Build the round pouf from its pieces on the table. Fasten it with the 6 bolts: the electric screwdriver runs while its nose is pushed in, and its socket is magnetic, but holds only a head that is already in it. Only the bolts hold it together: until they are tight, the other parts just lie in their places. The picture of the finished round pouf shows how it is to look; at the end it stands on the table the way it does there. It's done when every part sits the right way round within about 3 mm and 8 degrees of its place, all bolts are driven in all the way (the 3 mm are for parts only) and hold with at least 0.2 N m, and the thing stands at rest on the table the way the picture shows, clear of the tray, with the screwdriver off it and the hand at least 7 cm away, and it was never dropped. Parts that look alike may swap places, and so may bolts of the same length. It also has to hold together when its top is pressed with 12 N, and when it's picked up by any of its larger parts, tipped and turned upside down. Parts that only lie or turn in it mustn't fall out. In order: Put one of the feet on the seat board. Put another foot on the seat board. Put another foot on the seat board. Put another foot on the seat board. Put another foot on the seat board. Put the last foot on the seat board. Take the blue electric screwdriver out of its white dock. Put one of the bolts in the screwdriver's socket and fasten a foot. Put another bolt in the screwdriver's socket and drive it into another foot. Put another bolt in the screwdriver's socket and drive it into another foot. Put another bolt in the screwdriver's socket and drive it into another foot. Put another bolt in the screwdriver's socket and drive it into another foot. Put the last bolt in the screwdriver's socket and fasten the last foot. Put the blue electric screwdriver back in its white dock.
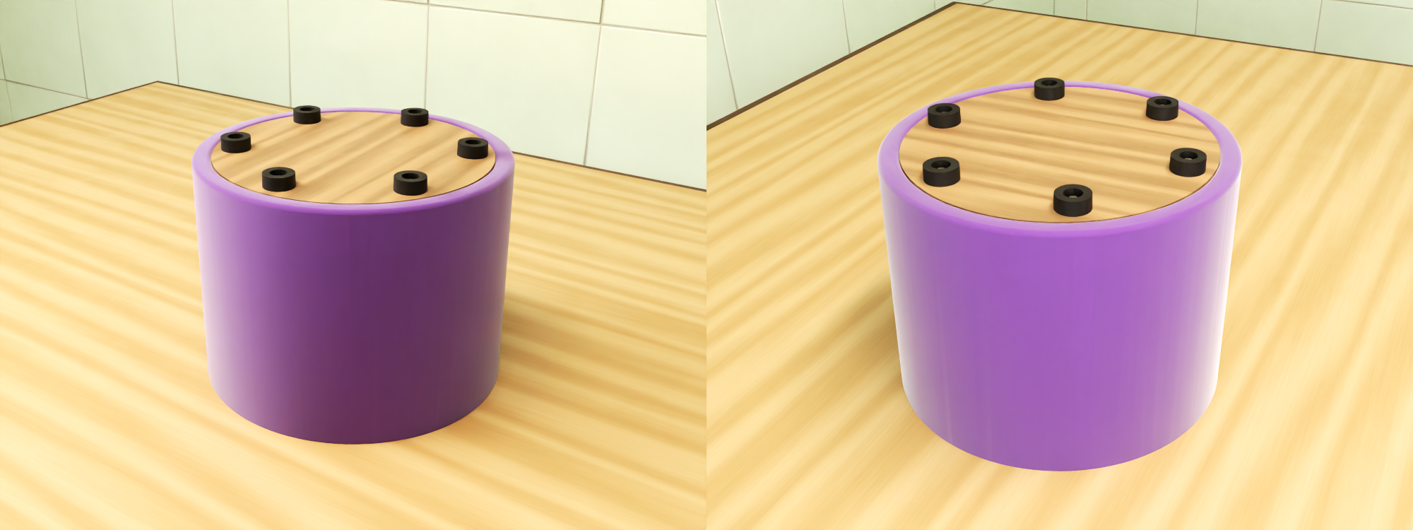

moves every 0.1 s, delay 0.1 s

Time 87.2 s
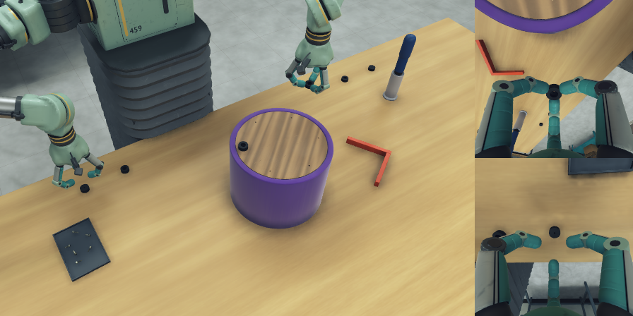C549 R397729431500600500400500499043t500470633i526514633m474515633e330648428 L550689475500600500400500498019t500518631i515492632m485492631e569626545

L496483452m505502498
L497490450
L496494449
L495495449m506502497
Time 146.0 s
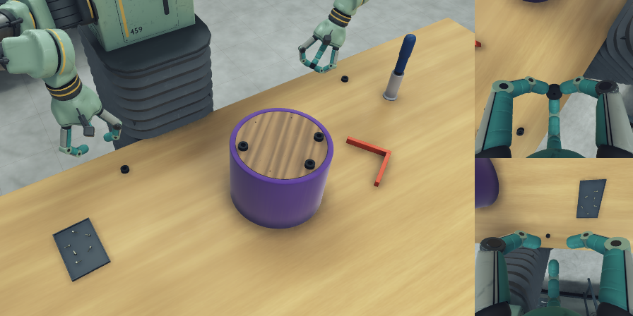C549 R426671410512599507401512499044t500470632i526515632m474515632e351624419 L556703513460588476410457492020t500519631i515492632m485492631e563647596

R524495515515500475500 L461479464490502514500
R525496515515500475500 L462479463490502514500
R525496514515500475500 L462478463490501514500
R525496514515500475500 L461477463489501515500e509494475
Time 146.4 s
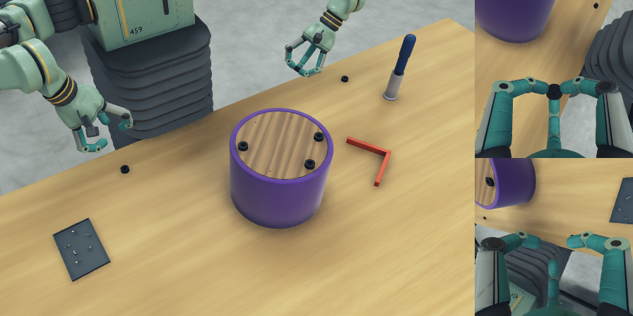C549 R436669415539589524408540503044t500470632i526515632m474515632e346633419 L542695500445577467419442500020t500519631i515492632m485492631e566645589

R524496516515500475500 L460477464489501515500
R524496517515500474500 L460479464489501514500
R523498517515500474500 L460480463489501514500
R524499516515500475500 L460481462489501514500e508500467
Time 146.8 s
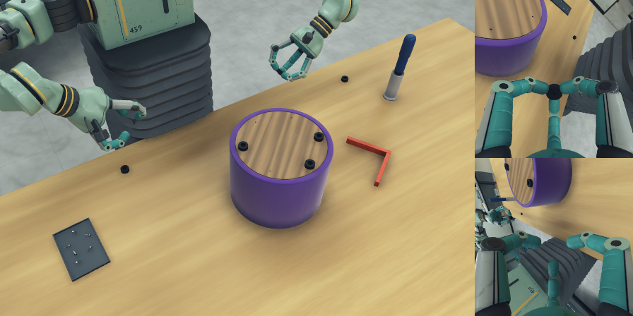C549 R445668421563568538424564512044t500470632i526515632m474515632e343642420 L528687486432562460430429509020t500519631i515492632m485492631e569643580

R524498516515501475500 L460481463490500514500
R525498516516501475500 L461482464490500514500
R526498517515500475500 L461481466490500514500i495503497
R527498517514500476500 L461480466489500514500
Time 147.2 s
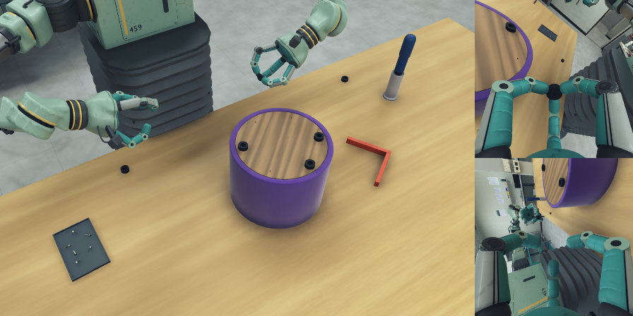C549 R455667426579538548446580526044t500470632i526515632m474515632e342652421 L514681473423544454443420519020t500519631i515492632m485492631e571644568

R528497517513500479500 L462480465489500514500e502515461
R528498517511501483500 L462480464489500514500
R529498518507501488500 L462481463489500514500
R530499520504500493500 L462483463489500513500
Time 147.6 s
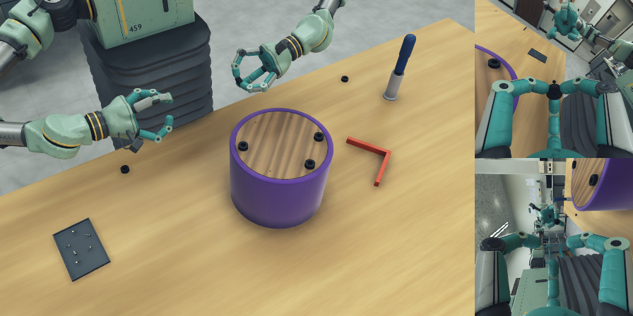C549 R464665431585511552466586538044t500470632i526515632m474515632e347666420 L502674461417527451456415528020t500519631i515492632m485492631e572649555

R529499520502500496500 L465484465490500512500
R526500519 L471485471492500510500
R519499515 L479488480494500508500e493520472
R512498511e513499492 L486491488496500505500
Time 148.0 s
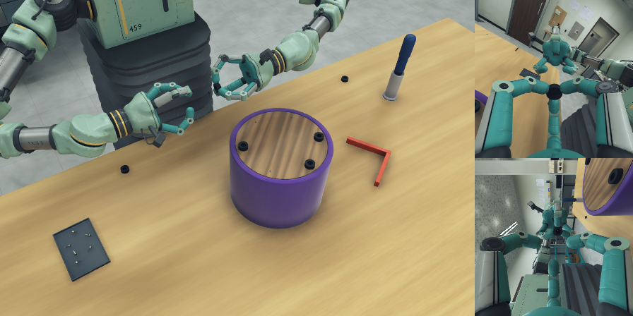C549 R474665438586500552474587543044t500470632i526515632m474515632e356672418 L489668448414508449469413539020t500519631i515492632m485492631e570659540

R506499506 L493495495498499503500
hold
hold
hold
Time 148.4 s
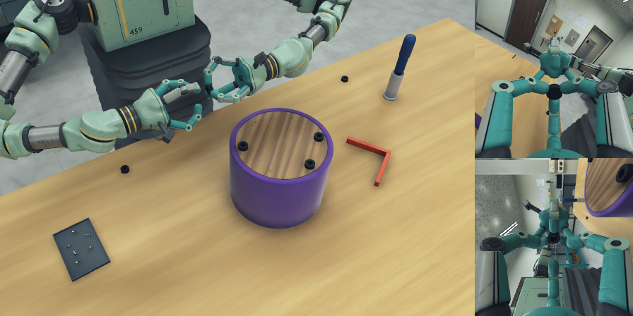C549 R479665441586500552474587543044t500470632i526515632m474515632e359671416 L484665443414500448474413542020t500519631i515492632m485492631e569662536

hold
L499499501
hold
hold
hold
Li495502497
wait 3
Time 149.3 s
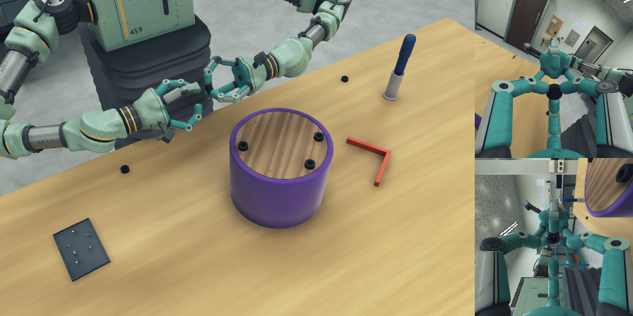C549 R479665441586500552474587543044t500470632i526515632m474515632e359671416 L484665444414500448474413542020t500519631i515492631m485492631e568663536

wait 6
R502498502
R505498504
R509499506
R511499508 Lm505503497
R512499508
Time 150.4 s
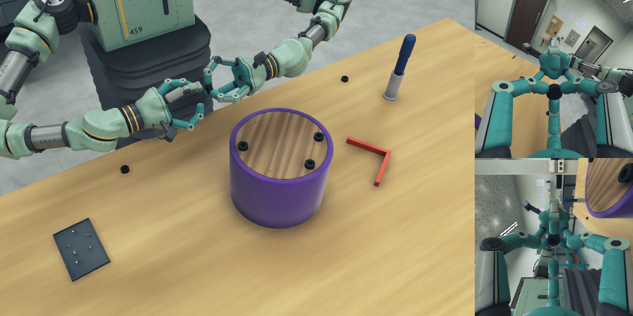C549 R480665441586500552474587543044t500470632i526515632m474515632e360671416 L484665444414500448474413542020t500519631i515492631m485492631e569663536

R512498508
R510499507
R508499506
R506498506
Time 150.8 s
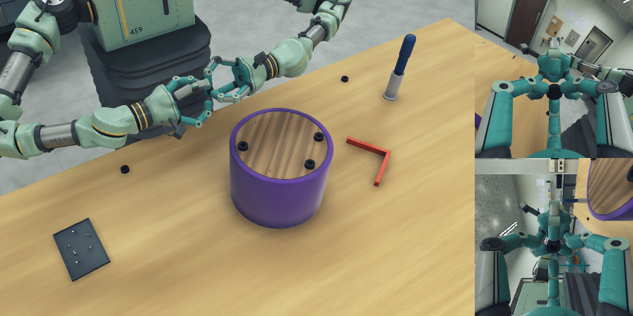C549 R484665444586500552474587543044t500470632i526515632m474515632e364671415 L484665444414500448474413542020t500519631i515492631m485492631e569663536

R504497504
R502498502 Li495502498
hold
Lt500497498
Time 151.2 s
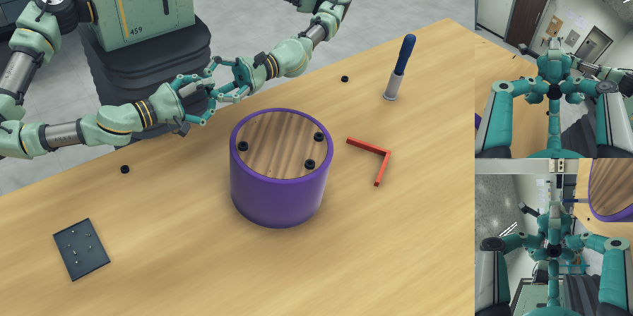C549 R487665445586500552474587543044t500470632i526515632m474515632e366671414 L484665444414500448474413542020t500519631i515492631m485492631e569663536

Rt500504500i497499500m503499500
Rt500513500i490494500m510495500
Ri490494500m510494500
Rt500510500i490494500m510494500 Lt500497499i495503497
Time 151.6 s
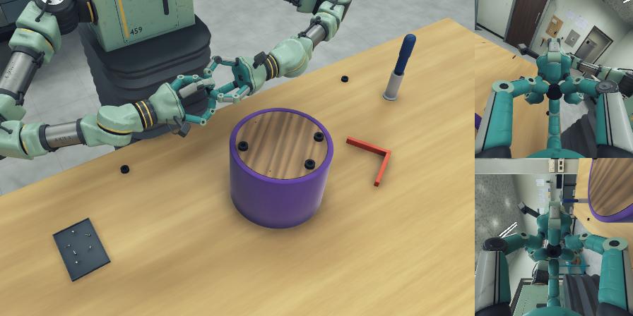C549 R487665445586500552474587543036t500475632i523513633m477513633e366671414 L484665444414500448474413542020t500519631i515492632m485492631e568663536

Rt500499500i499500500m501500500
Rt500497499i498499498m502499498
Rt500500498i496498496m505497496
Rt500501498i495497496m505497496
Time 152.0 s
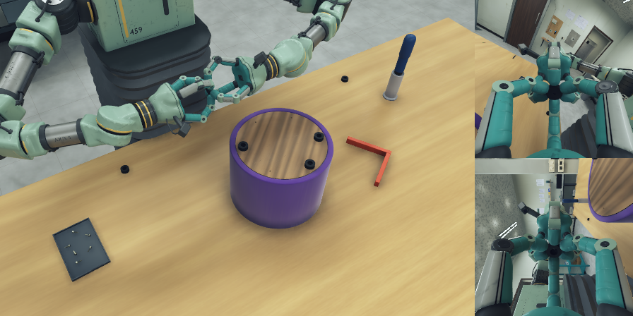C549 R487665445586500552474587543022t500481633i517509633m483510633e366671414 L484665444414500448474413542020t500519631i515492632m485492631e569663536

Rt500504499i494497497m506496497
Rm506497497
Rt500503499 Lm505502498
hold
hold
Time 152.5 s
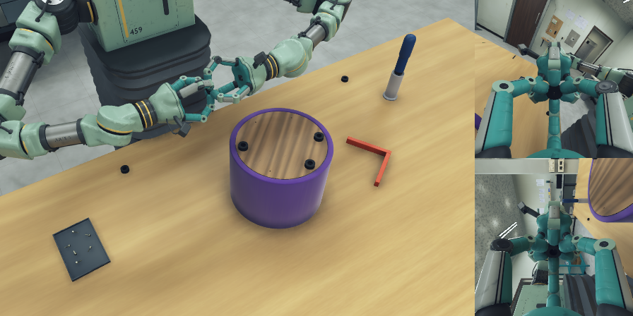C549 R487665445586500552474587543020t500482632i515508631m484509632e366671414 L484665443414500448474413542020t500519632i515492632m485492631e568663536

hold
hold
hold
hold
hold
hold
Lm505503497
hold
hold
Ri494498497
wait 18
Rm506498497
hold
hold
hold
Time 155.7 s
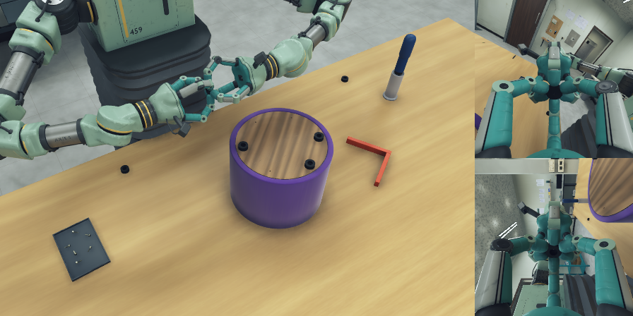C549 R487665445586500552474587543020t500482631i515509631m485509632e366671414 L484665443414500448474413542020t500519632i515492632m485492632e569663536

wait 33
Rm505497498
hold
Rm506497497
hold
hold
hold
hold
hold
hold
hold
hold
hold
hold
hold
hold
hold
hold
hold
hold
hold
hold
Lm505502496
hold
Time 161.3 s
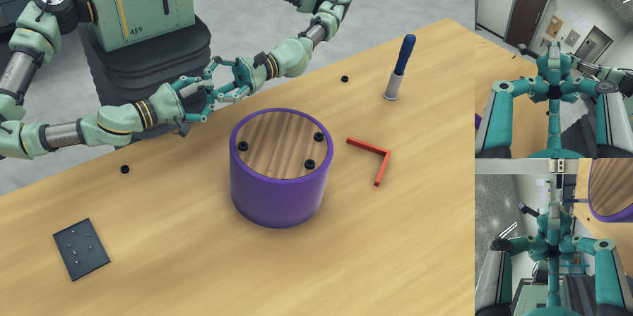C549 R487665445586500552474587543020t500482631i515509631m484509632e366671414 L484665443414500448474413542020t500519632i515492632m485492632e569663536

hold
Lt500499499i497501499m502501499
Lt500501500i500500501m500500501
Lt500502500i501499500m499499500
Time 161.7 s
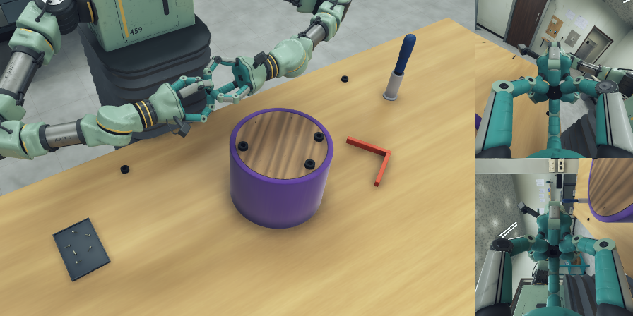C549 R487665445586500552474587543020t500482631i515509631m484509632e366671414 L484665443414500448474413542020t500519632i516492632m485492631e568663536

Lt500503500i502499499m498499500
Lt500504500i503498499m497498500
Ri494498497 Lt500508501i508495500m492495500
Lt500507501i508495501m491495501
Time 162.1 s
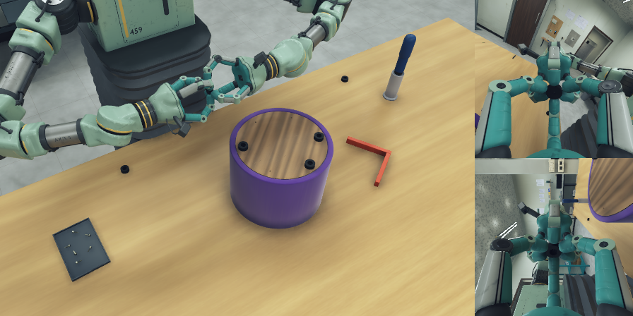C549 R487665445586500551474587543019t500482631i515509631m485509632e366671414 L484665444414500448474413542027t500524632i519490632m482490632e568663536

hold
Lm497498500
Lt500501500
Lm499499500
hold
L501499502
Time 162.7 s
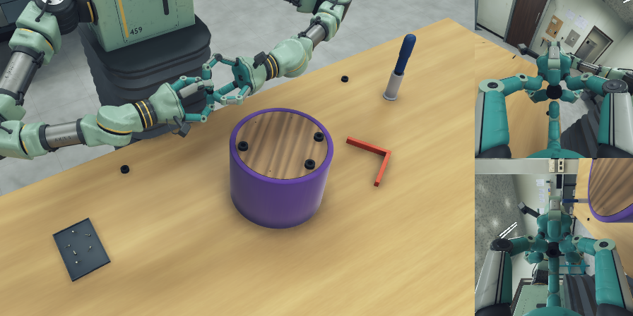C549 R487665445586500552474587543019t500482631i515509631m484509632e366671414 L484665444414500448474413542043t500530633i526486633m474485632e568663536

L505498505
R500499501499500502500m507497496 L513498509
R502500499499500504500 L522499514
R506500495498501509500 L531500519500500499500
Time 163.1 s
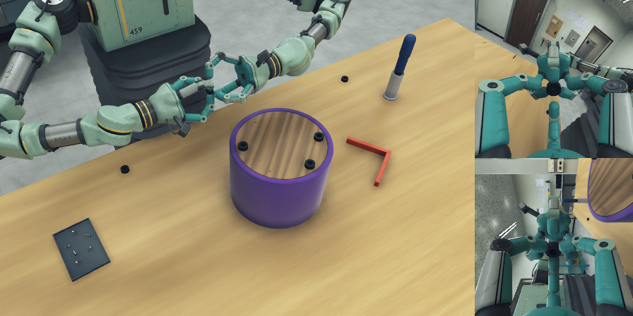C549 R487665445586501552473587542019t500482631i515509631m485509632e366671414 L487665445414500448474413542044t500530633i526486633m474485632e569662538

R511501490497501514500 L536500524501500498500
R516502485495502520500 L538502528502500495500e506484535
R519505482493503524500 L538507531505501492500
R521506479492504527500 L538513534507501489500
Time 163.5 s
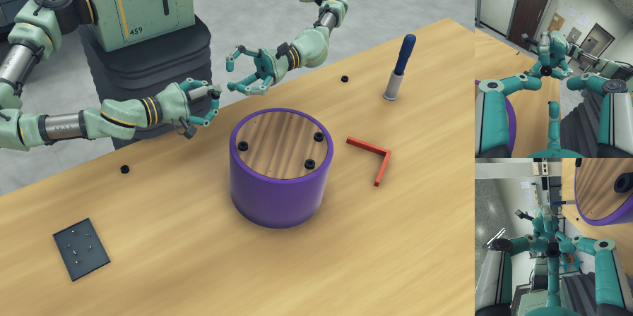C549 R491667441584518550459582540019t500482631i515509631m485509632e370659411 L500666453415504448471413541044t500530633i526486633m474485632e571660550

R520505478492505528500 L539517537508500486500
R520505477492505529500 L539520539509500484500
R521505477491506529500 L538521541510500483500
R522505476491507528500 L537520541510501484500e496484533
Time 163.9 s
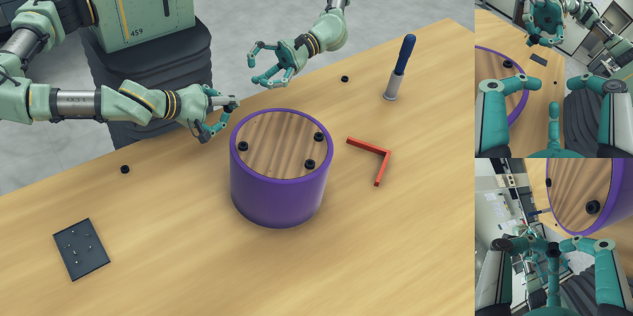C549 R499670433575550543435567536019t500482631i515509631m485509632e382636409 L514673466417523449457416533044t500530633i526486633m474485632e572653564

R522505476490507527500 L537519540510501484500
R521505477490508527500 L538519538510501484500
R521506479490508527500 L539521538510500483500
R522506480489509527500 L539521538510500483500
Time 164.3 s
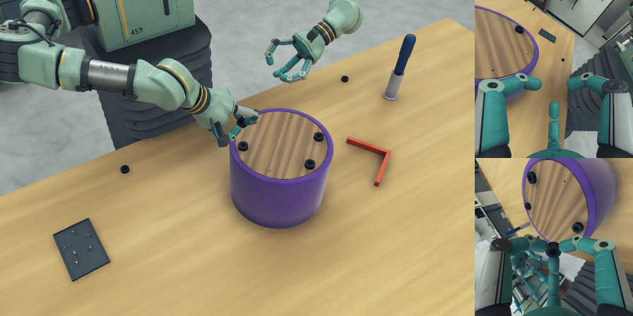C549 R505673425559574532420549535019t500482631i515509631m485509632e401618414 L526680479422542453443421524044t500530633i526486633m474485633e570648577

R522506481489509526500 L537521539510500483500
R522506480488509525500 L535520539510500483500
R522506479488509525500 L535519541510500484500
R521507480488509523500 L536519540510501484500
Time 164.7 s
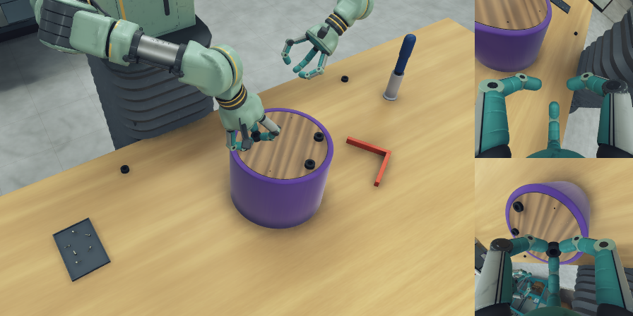C549 R514677416531594514412523541019t500482631i515509631m485509632e424610424 L542690494435564460426434514044t500530633i526486633m474485632e567647586

R519510482488508521500 L537520539510501484500
R515514487490507516500 L537521538510500484500
R510516493493505512500e546543527 L536521538510500484500
R504516498496503507500i495497497 L536521540510500483500
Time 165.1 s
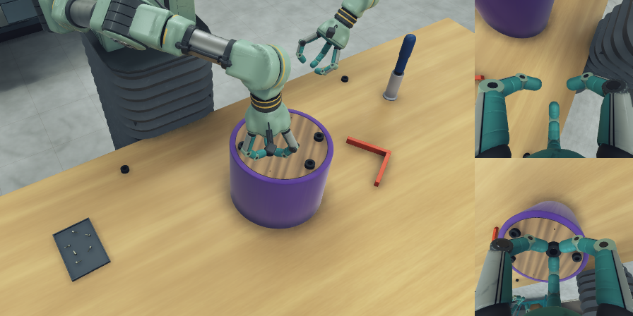C549 R520681409508600500412507548019t500482631i515509631m485509632e449617439 L557698508448579468415448508044t500530633i526486633m474485632e564647593

R499514500 L535521540510500483500
R497510501 L534521541511500483500
R497505502499500500500 L534520540511500484500
L535519540510500484500
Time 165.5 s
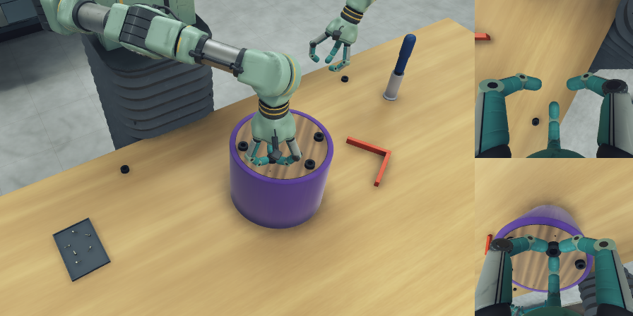C549 R521686408504600498413504549019t500482631i515508631m485509632e455625441 L568706521463590477407463503044t500530633i526486633m474485633e561646599

L536519540510500484500e494504510
L535519539510501483500
L534519538510501483500
L531520534509500485500
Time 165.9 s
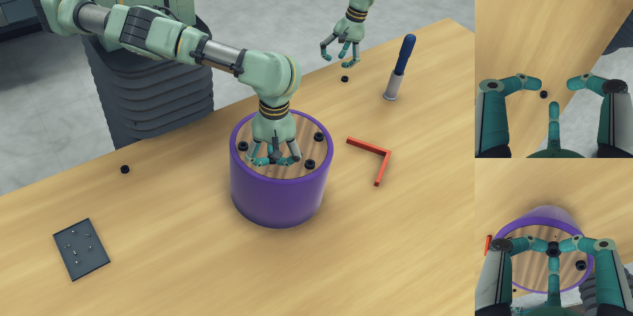C549 R521686409503600497413504549019t500482631i515508631m485509632e455625442 L584714537484598490401484500044t500530633i526486633m474485633e558647603

L527522529508500487500
Ri494498497 L520524522506500491500
L512525514504500494500
L505523508
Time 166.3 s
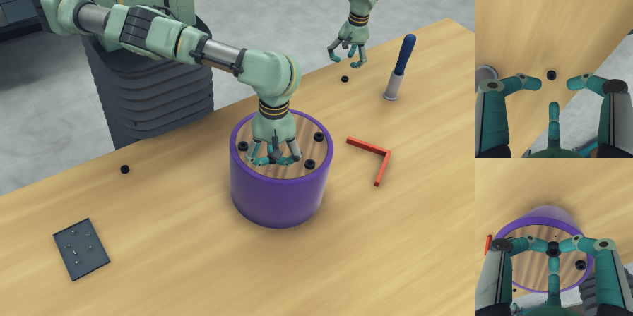C549 R521686408504600497413505549019t500482631i515508631m485509632e455625442 L593722546497600499400497499044t500530633i526486633m474485633e557647605

L501517504
L499509502500500499500
L499503501
hold
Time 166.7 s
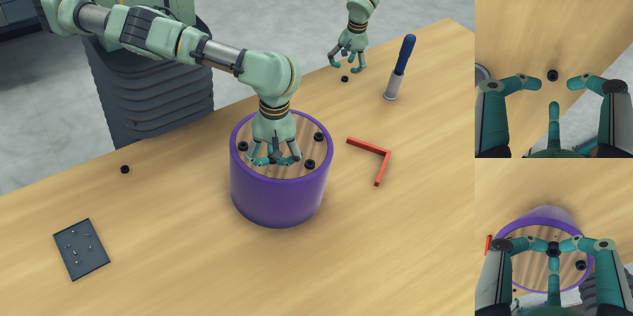C549 R521686408504600497413504549019t500482631i515508631m485509632e455625442 L595729548500600500400500499044t500530633i526486633m474485632e558648605

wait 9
Rm506497497
hold
hold
R496503501
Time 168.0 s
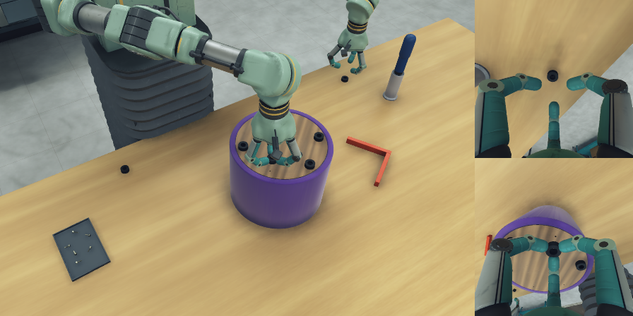C549 R521686408504600497413505549019t500482631i515509631m485509632e455625442 L595729548500600500400500499044t500530633i526486633m474485632e558648605

R496508501
R495514500
R496517500e499515493
R496517500
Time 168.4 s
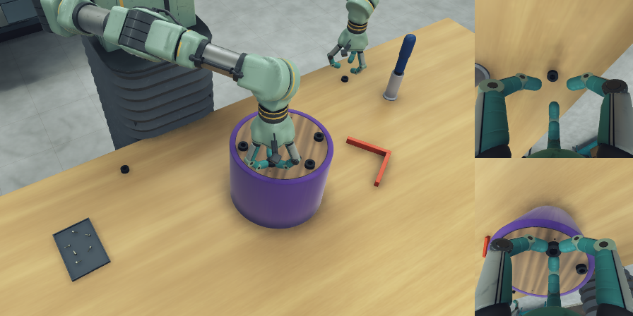C549 R521689408503600497413504549019t500482631i515509631m485509632e455626441 L595729549500600500400500499044t500530633i526486633m474485632e558648605

R497514501
R498510501m506497496
R498506502i495497497
R498503502
